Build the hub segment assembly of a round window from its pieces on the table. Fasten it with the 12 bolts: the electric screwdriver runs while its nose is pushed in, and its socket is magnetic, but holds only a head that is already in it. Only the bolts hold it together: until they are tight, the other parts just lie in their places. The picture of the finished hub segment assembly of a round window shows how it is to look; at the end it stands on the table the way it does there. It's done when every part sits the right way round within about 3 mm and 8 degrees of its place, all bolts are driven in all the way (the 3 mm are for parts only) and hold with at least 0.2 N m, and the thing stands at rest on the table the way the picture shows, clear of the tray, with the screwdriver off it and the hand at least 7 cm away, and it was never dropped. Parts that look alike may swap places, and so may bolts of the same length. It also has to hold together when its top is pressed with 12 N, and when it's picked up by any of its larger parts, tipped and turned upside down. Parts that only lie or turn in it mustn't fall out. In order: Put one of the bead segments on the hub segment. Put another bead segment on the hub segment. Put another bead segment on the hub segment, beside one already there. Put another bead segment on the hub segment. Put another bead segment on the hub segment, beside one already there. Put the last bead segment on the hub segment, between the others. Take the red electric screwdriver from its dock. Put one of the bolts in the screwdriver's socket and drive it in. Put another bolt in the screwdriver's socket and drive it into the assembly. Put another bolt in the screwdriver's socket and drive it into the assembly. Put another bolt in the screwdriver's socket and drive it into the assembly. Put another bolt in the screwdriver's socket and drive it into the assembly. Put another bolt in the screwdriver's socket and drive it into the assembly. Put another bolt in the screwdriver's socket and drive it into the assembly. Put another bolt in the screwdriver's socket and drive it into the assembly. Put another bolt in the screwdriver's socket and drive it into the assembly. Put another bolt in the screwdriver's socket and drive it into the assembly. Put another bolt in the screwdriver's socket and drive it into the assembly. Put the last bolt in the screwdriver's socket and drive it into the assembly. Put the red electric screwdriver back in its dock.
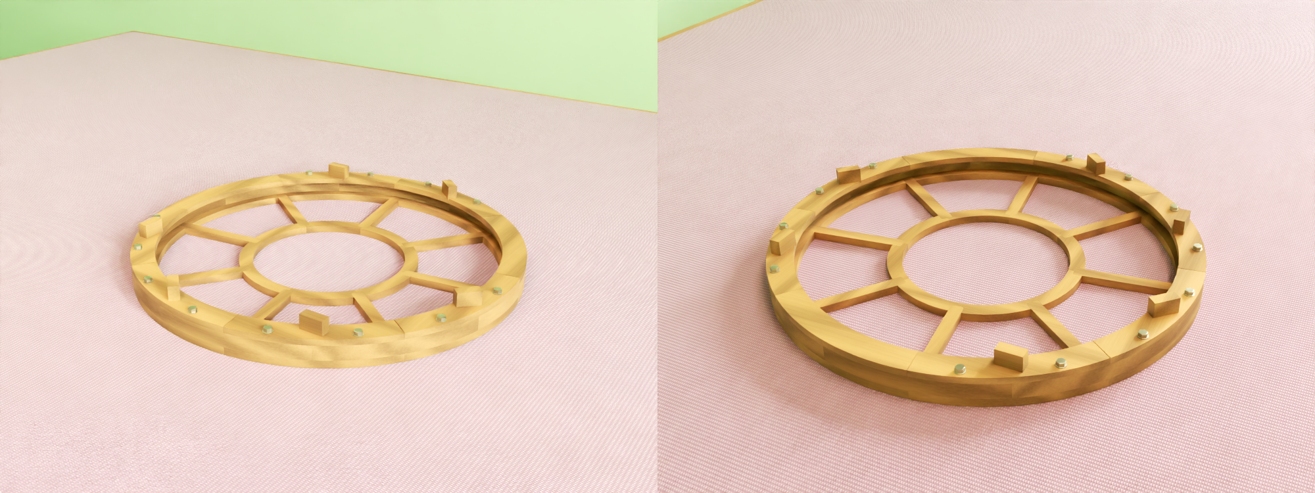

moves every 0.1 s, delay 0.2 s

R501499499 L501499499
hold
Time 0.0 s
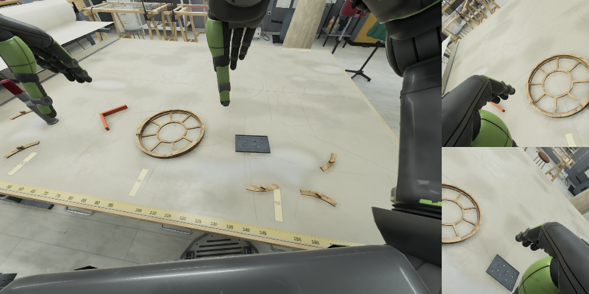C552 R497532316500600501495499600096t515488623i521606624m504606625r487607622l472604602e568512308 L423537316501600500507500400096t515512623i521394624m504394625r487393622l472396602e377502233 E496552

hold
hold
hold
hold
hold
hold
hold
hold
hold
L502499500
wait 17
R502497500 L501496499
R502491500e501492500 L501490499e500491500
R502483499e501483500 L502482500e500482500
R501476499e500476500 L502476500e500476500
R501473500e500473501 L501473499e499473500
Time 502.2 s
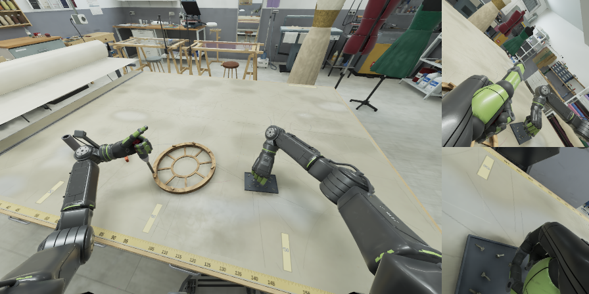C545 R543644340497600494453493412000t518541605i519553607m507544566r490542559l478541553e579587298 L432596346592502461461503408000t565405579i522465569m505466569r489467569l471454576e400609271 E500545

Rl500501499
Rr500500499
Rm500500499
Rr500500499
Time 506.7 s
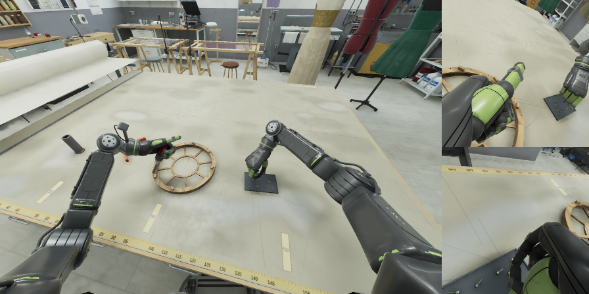C545 R536635339512596476411499455000t518541606i519553607m507545563r490543556l478542551e581586298 L454609345579547461464484408000t565405579i522465569m505466569r489467569l471454576e399609271 E500545

R494491498492521496500 L521467501498500494500
R494491498492521496500 L526465502496500490500
R493492499491521497500 L528465503495499487500
R493491499491521498500 L527466504494499486500
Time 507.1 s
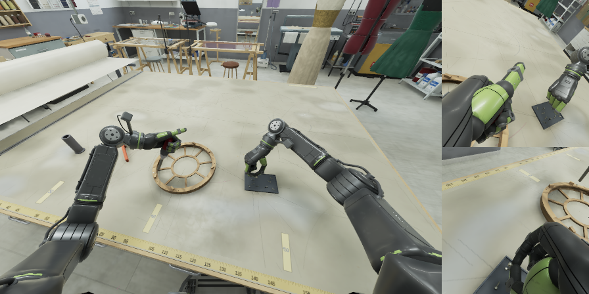C545 R533631338508591460401503486000t518541606i519553607m507545563r490543556l478542551e583586297 L462598346583540460464483408000t565405579i522465569m505466569r489467569l471454576e401608274 E500545

R494491498491521498500 L526465503494499485500
R494492498490521499500 L527465502494499485500
R493493498490520500500e509502494 L527464502494499486500
R494493498490521501500 L527463503494499486500
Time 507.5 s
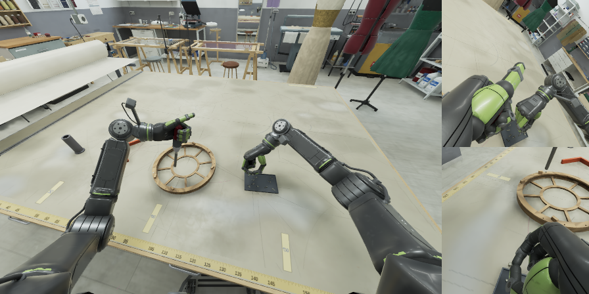C545 R530628338496584446402507518000t518541606i519553607m507545563r490543556l478542551e586588294 L474582347590516458461483410000t565405579i522465569m505466569r489467569l471454576e409609280 E500545

R494494498490521501500 L526463502494499486500
R493494497491521502500 L526463502494499486500
R492494497491521503500 L525463503493499485500
R493495497491521504500 L524462503493499486500e516495509
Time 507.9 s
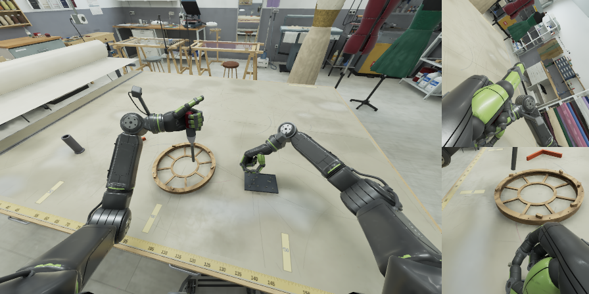C545 R526625337476575438412510547000t518541606i519553607m507545563r490543556l478542551e590589290 L486565349591492459458483411000t565405579i522465569m505466569r489467569l471454576e418609284 E500545

R493495497491521504500 L523465502493499487500e503491509
R492495496492521505500 L519472501495499489500e499492507
R491496495492521506500 L512482500496499493500
R490497495492521506500 L505491499
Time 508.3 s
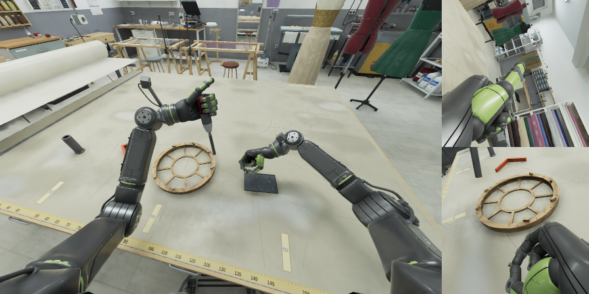C545 R522623336452564440431514571000t518541606i519553607m507545563r490543556l478542551e596593283 L497549350587468462455482412000t565405579i522465569m505466569r489467569l471454576e425608289 E500545

R490498495493521506500
R490498495493521507500 L499499499500500500500
R490498495494521508500
R489500494495521508500 L499498499
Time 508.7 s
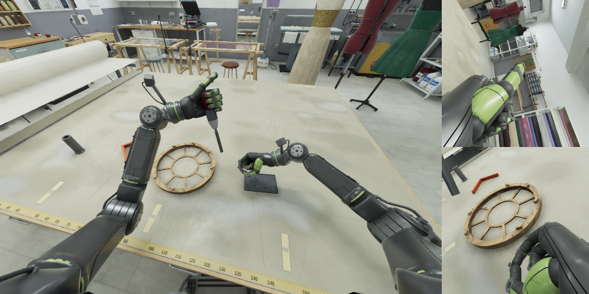C545 R517622335429552453455517588000t518541606i519553607m507545563r490543556l478542551e602596274 L499546351586463463455482412000t565405579i522465569m505466569r489467569l471454576e426607290 E500545

R489500494495521508500
R489500494495521509500
R489499494496521509500
R488498493497521510500
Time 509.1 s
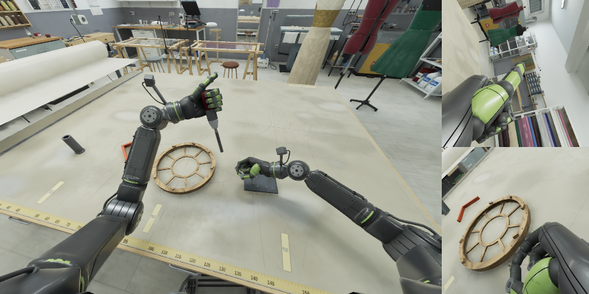C545 R512621334411539475483521596000t518541606i519553607m507545563r490543556l478542551e606598264 L499546351585463463455482413000t565405579i522465569m505466569r489467569l471454576e426607290 E500545

R486497492498521511500e479536467
R486498493499521510500
R489500495499520509500
R492500496499517507500
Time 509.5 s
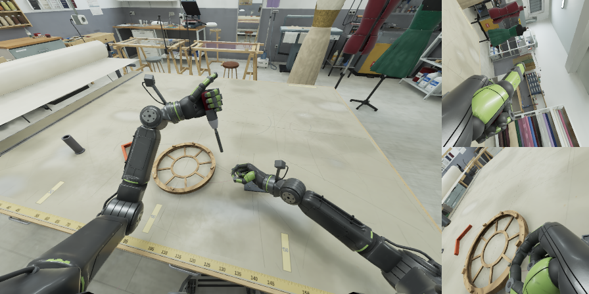C545 R506620332403524504510524597000t518541606i519553607m507545563r490543556l478542551e603607253 L499546351585463463455482413000t565405579i522465569m505466569r489467569l471454576e426607290 E500545

R494500497499512505500
hold
hold
hold
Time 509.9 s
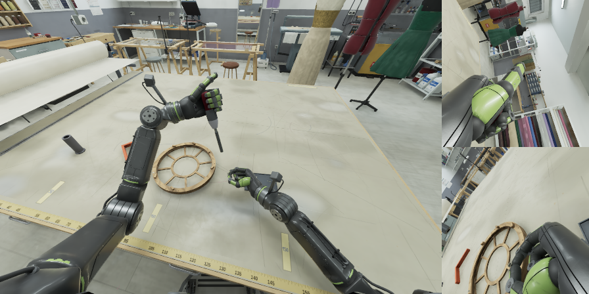C545 R503620331404515524528527592000t518541606i519553607m507545563r490543556l478542551e586623237 L499546351585463463455482413000t565405579i522465569m505466569r489467569l471454576e426607290 E500545

hold
hold
hold
hold
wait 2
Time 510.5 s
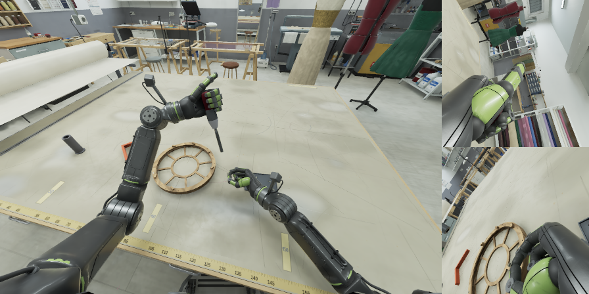C545 R503620332404515524528527592000t518541606i519553607m507545563r490543556l478542551e584623236 L499546351585463463455482413000t565405579i522465569m505466569r489467569l471454576e426607290 E500545

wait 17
Ri501495497
hold
hold
hold
hold
hold
hold
hold
hold
hold
hold
hold
hold
hold
hold
hold
hold
R499498499500501500500
R496489502502506497500
R492478506504513495500
R491473508504517494500e441518492
R491471509504518493500e447512501
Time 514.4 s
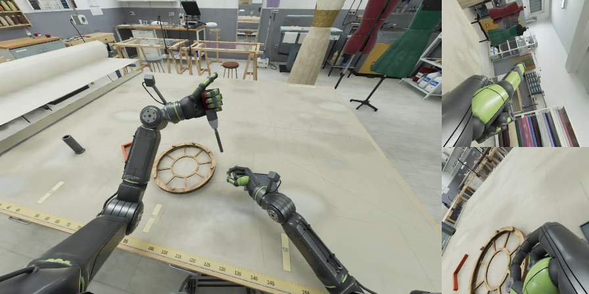C545 R502617333406517531534524591000t518541606i519553607m507545563r490543556l478542551e580625235 L499546351585463463455482413000t565405579i522465569m505466569r489467569l471454576e426607290 E500545

R492470509503518493500e456506511
R493470509503517493500e463502518
R495478506502512495500e476501515
R498490501
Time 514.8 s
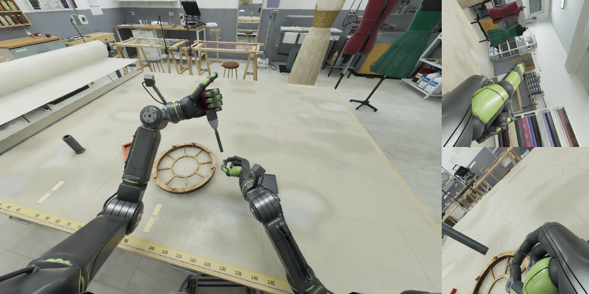C545 R499605338420524555559515579000t518541606i519553607m507545563r490543556l478542551e558631235 L499546351585463463455482413000t565405579i522465569m505466569r489467569l471454576e427607290 E500545

hold
hold
hold
hold
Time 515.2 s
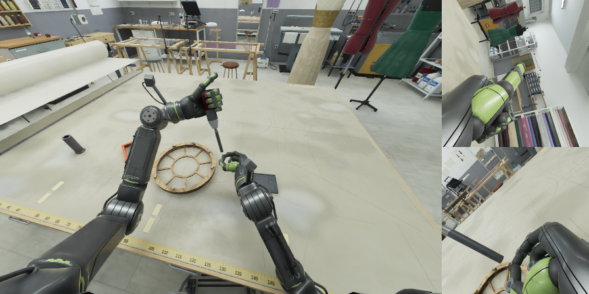C545 R498601339425526561565512575000t518541606i519553607m507545563r490543556l478542551e552631239 L499546351585463463455482413000t565405579i522465569m505466569r489467569l471454576e427607290 E500545

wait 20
R500498499500499501500
R500496500500498501500e510499509
R500494500500497501500e515498514
R500494500499497501500e513498514
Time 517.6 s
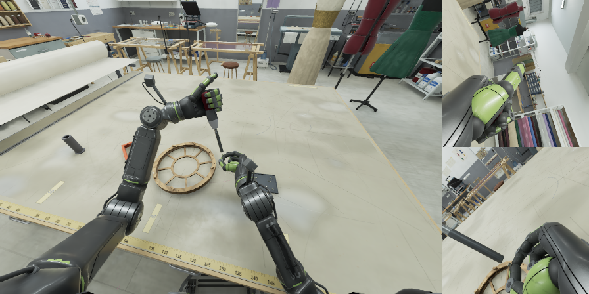C545 R498601339424525560564513576000t518541606i519553607m507545563r490543556l478542551e552631239 L499546351585463463455482413000t565405579i522465569m505466569r489467569l471454576e427607290 E500545

R500494501e509498512
R499495501e508497511
R499496499e508498508
Re508498506
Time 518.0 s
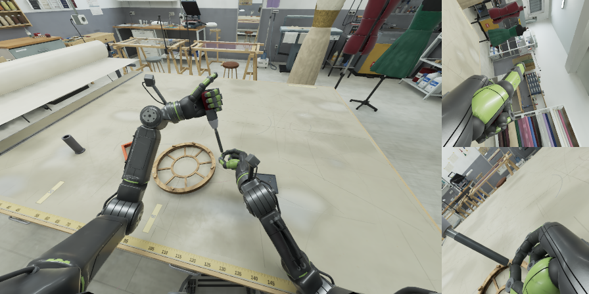C545 R498599340422525557562514577000t518541606i519553607m507545563r490543556l478542551e557630245 L499546351585463463455482413000t565405579i522465569m505466569r489467569l471454576e426607290 E500545

R501498498e509498506
R502499500e510498506
Re509498507
R500500500e507498506
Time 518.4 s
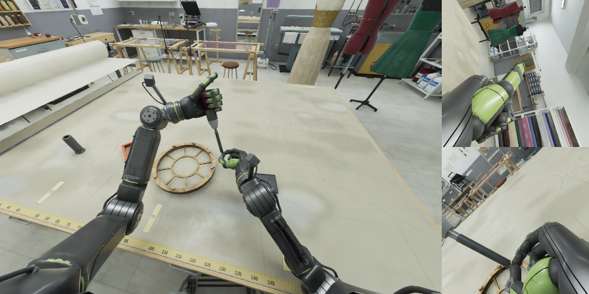C545 R498598340422525558562514577000t518541606i519553607m507545563r490543556l478542551e562629248 L499546351585463463455482413000t565405579i522465569m505466569r489467569l471454576e426607290 E500545

R499500499
R499499498
hold
hold
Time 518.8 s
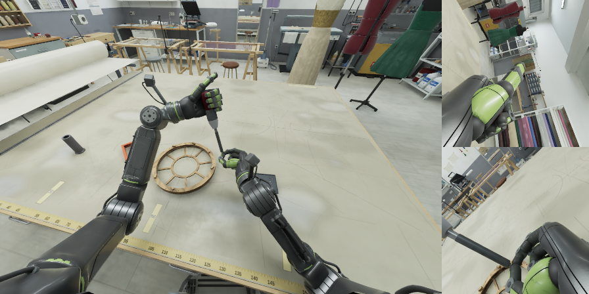C545 R498599340422525558562514577000t518541606i519553607m507545563r490543556l478542551e564628250 L499546351585463463455482413000t565405579i522465569m505466569r489467569l471454576e426607290 E500545

R501498500
R500497500
hold
R500498499
hold
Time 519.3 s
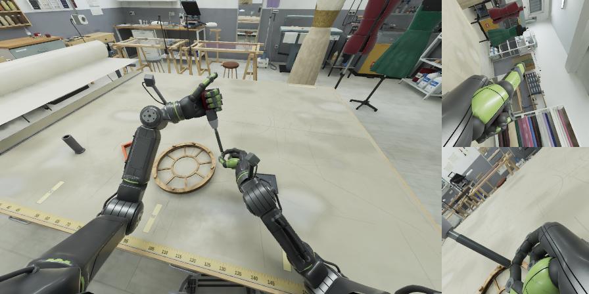C545 R498598340422525557562514577000t518541606i519553607m507545563r490543556l478542551e564628250 L499546351585463463455482413000t565405579i522465569m505466569r489467569l471454576e426607290 E500545

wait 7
Rt501507496
hold
hold
hold
Rt501506496
R500499499t500503498i500498499
Rt500499500i500501500
Rt500497500i500502500
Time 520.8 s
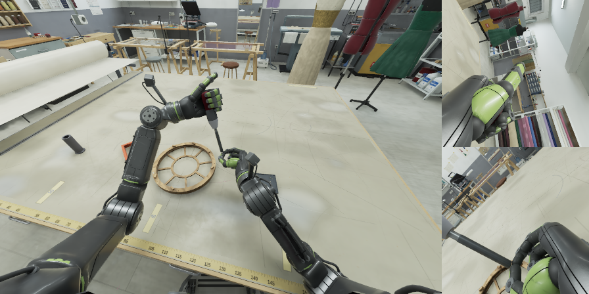C545 R498598340422525557562514577000t518541606i519553607m507545563r490543556l478542551e563628250 L499546351585463463455482413000t565405579i522465569m505466569r489467569l471454576e426607290 E500545

Rt500495500i500505500
Rt500494500i499506500m500499503r500499502l500499502
Rm500499506r500499504l500499503
Ri499503501r500497505l501498505
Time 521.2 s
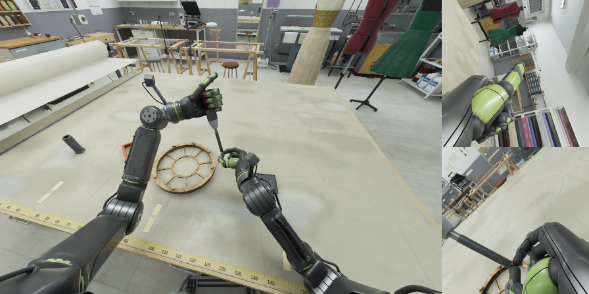C545 R498598340422525557562514577000t518536606i519557607m507545563r490543556l478542551e563628250 L499546351585463463455482413000t565405579i522465569m505466569r489467569l471454576e426607290 E500545

Rt500498501m499500506r500499506l501499503
R504500496m499500506r500500504l501498504
R510501491m500500502r500501503
R515501488m500500502r500500502l501499503e517499489
